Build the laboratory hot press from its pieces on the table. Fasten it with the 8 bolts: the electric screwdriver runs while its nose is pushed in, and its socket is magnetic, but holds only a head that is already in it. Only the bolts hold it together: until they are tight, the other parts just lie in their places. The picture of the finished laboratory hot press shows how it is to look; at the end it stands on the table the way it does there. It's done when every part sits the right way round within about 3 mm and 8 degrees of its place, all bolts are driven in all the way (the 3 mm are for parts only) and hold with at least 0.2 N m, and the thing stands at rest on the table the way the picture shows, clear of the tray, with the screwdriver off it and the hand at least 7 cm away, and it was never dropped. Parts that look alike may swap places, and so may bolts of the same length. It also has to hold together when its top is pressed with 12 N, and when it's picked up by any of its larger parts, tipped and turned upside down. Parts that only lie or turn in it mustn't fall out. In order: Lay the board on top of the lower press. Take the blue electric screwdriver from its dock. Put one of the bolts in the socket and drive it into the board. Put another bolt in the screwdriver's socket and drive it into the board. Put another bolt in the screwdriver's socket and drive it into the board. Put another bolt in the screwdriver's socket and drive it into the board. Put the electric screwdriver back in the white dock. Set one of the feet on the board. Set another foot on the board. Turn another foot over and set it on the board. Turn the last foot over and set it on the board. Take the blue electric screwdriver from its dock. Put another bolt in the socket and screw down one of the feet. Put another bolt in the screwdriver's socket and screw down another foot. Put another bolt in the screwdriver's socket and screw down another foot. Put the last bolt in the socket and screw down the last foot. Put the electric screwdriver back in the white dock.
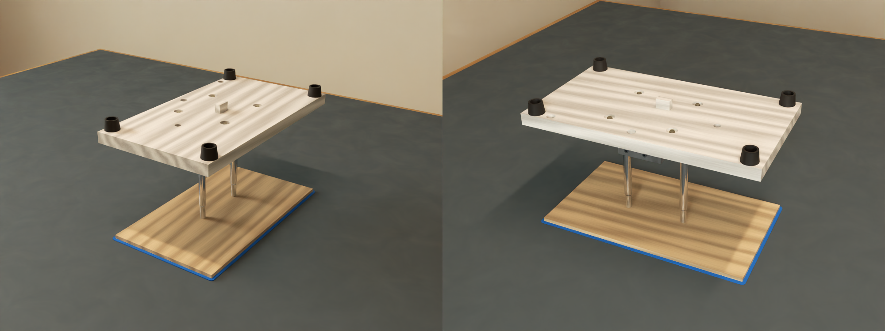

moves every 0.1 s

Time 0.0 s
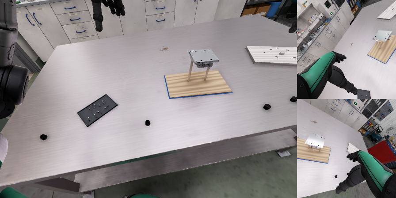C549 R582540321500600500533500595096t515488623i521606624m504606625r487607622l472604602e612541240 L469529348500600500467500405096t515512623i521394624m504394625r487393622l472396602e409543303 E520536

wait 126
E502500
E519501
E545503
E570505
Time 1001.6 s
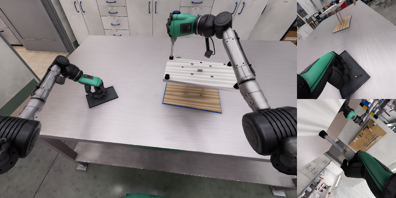C549 R523552402479509597404516477000t535564603i520539566m505537566r491534561l478532559e567566284 L434623362507598482403502476000t518459606i519446608m506455563r490457556l478458551e413573286 E507539

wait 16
Ri500507490
hold
Rr499510498
hold
hold
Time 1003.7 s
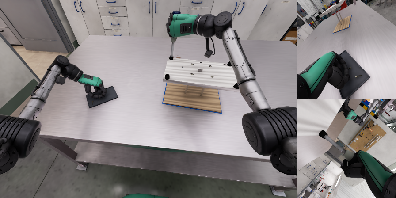C549 R523552402479509597404516477000t535564603i520539566m505537566r491534561l478532559e567566284 L434623362507598482403502476000t518459606i519446608m506455563r490457556l478458551e413573286 E507539

R500506501 L501499501499500500500
R500503501500500500500 L503495501496498499500
R500499501499500499500e505497500 L506490500492495498500
R500497501 L515486498489492495500
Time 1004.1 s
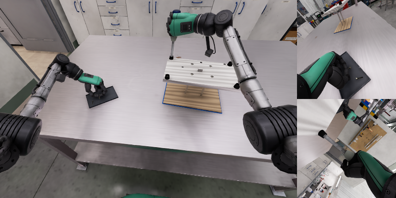C549 R523551403479511597404516477000t535564603i520539566m505537567r491534562l478532559e567565284 L435620361509597477404502473000t518459606i519446608m506455563r490457556l478458551e414572287 E507539

R500495500500500500500r498510497e506496500 L524485496487491493500
R501491499 L529486494486491492500
R501485499i501507489 L529487494486491491500
R500481498500503500500 L528488494486491490500
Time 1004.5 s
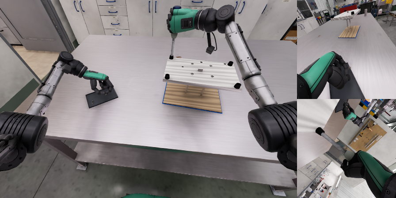C549 R523548402479510597404516477000t535564603i520539566m506537567r490534562l478532559e569563284 L447614358523589461409506460000t518459606i519446608m506455563r490457556l478458551e417573288 E507539

R501480498498506500500e509493500 L526489494486491490500
R500484495497511500500e516496497 L525490494486492490500
R500491491497516501500 L525490494486493490500
R498497487497518501500 L525490494485494491500
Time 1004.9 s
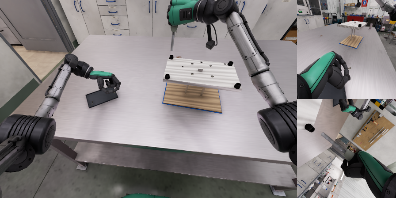C549 R524542400494513599402515492000t535564603i520539566m506537567r490534562l478532559e574562284 L458609356541575447415509447000t518459606i519446607m506455563r490457556l478458551e421576288 E507539

R498499486497518502500 L525491494485494491500
R497500484497518502500i500507489 L525491495484494491500
R497501482497518502500r499509497 L526491495484494491500
R495501479497519502500 L525490495484495492500
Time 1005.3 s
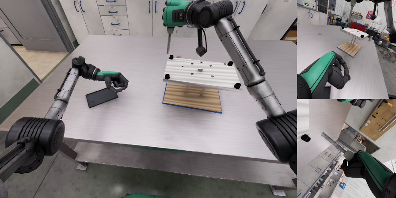C549 R523542394519517597402513517000t535564603i520539566m506537567r490534562l478532559e574568281 L470604353554555436421506438000t518459606i519446607m506455563r490457556l478458551e426578288 E507539

R494501476497519503500e489512495 L525491494483495493500
R494501474497519503500e493506497 L526491494483495493500i501504498
R495500474498519503500e494502500 L526491494483495493500
R495502474498519503500e493500503 L527491493483495493500
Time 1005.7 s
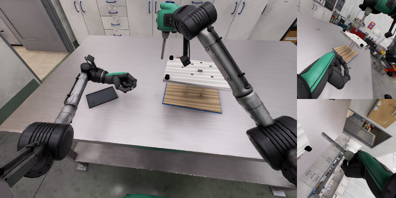C549 R522543385540521589409511539000t535564603i520539566m506537567r491534561l478532559e571572279 L480600351563535430426499433000t518459606i519446608m506455563r490457556l478458551e432582286 E507539

R495502474497519503500l499509489e493496505 L526491494484494493500e507514488
R494502473498520503500r499509496e494491507 L522491495487494493500
R494503472498520503500e494488508 L517493495490495493500e502510489
R495506472498519503500 L513495495492496494500t501495497
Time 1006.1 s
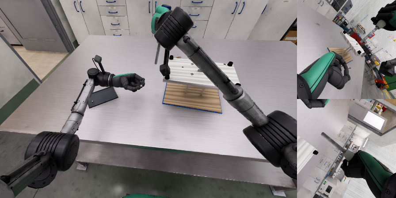C549 R520545371564525573424507565000t535564603i520539566m506537566r491533561l478532559e569569282 L491595348571511431431491428000t518459606i519446607m506455563r490457556l478458551e434587281 E507539

R495507473498519503500 L510497496494497496500
R496510475498519503500 L506498498e499504496
R497511476498519503500l500510489 L502499500499499499500
R496515476499519503500 L499499500
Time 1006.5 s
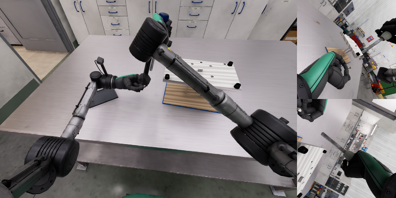C549 R519548360580529553443505582000t535564603i520539566m506537566r491533561l478532559e561570282 L494594348573504432433489427000t518459606i519446607m506455563r490457556l478458551e434589279 E507539

R495517476499519503500r499510497l500509489
R495517480499517503500
R496514485499513502500
R497513491499509501500
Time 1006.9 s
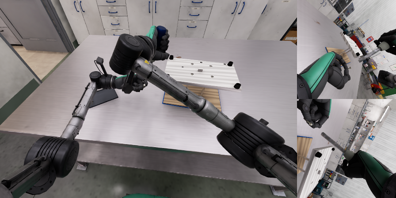C549 R518555351589532534463503593000t535564603i520539566m506537566r491534561l478532559e553572282 L494594348574504432433490426000t518459606i519446607m506455563r490457556l478458551e434589279 E507539

R497512495499505501500
R498511498
R498508500500501501500
R499505500
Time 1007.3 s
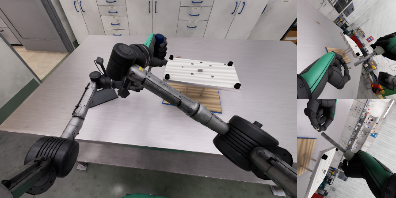C549 R517560350590533530468503595000t535564603i520539566m506537566r491534561l478532559e552573281 L494594348574504432433490426000t518459606i519446607m506455563r490457556l478458551e434589279 E507539

hold
hold
Ri500507489r498510497
hold
Rl500509489
hold
hold
hold
hold
Rl501509488
hold
hold
Rl501508489
hold
hold
hold
hold
Rl500508489
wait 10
Li500503498
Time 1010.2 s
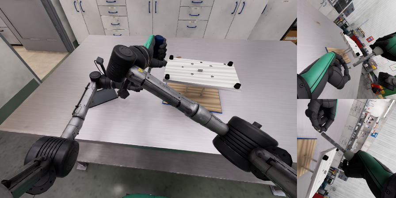C549 R517561350590533529468503595000t535564603i520539566m506537566r490534561l478532559e551574281 L494594348574504432433490426000t518459606i519446607m506455563r490457556l478458551e434589279 E507539

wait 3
Rr499510498
hold
R499501499
R498503499r499509496
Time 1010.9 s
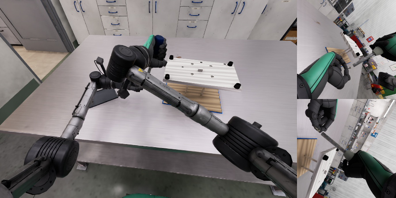C549 R517561350590533529468503595000t535564603i520539566m506537566r491534563l478532559e551574281 L494594348574504432433490426000t518459606i519446607m506455563r490457556l478458551e434589279 E507539

R497504499
R498503500
R499502500
R499501499r499509495e502498501
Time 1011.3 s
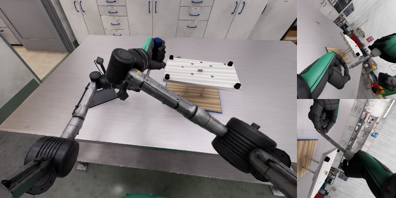C549 R516563350590533529468503595000t535564603i520539566m506537566r491534563l478532559e551574280 L494594348574504432433490426000t518459606i519446607m506455563r490457556l478458551e434589279 E507539

R499501499
R499501500
R499501500500498501500
R499500501501496500500
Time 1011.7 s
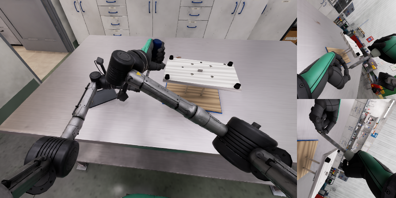C549 R515563350589533530467503594000t535564603i520539566m506537566r491534562l478532559e552574280 L493594348574504432433490426000t518459606i519446607m506455563r490457556l478458551e434589279 E507539

R500499502502494500500
R500499502502493500500
R499498503502490500500m499508495
R498499504503488499500r499508495
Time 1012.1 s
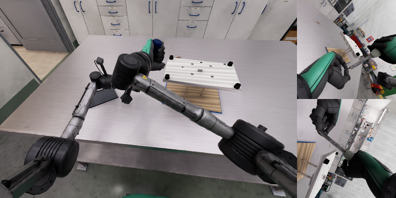C549 R515563351587532539459500591000t535564603i520539566m506537566r491534562l478532559e556576279 L493594348574504432433490426000t518459606i519446607m506455563r490457556l478458551e434589279 E507539

R498499505504486499500r499508494
R498499506504484500500
R498498506504483500500
R497498505505483499500
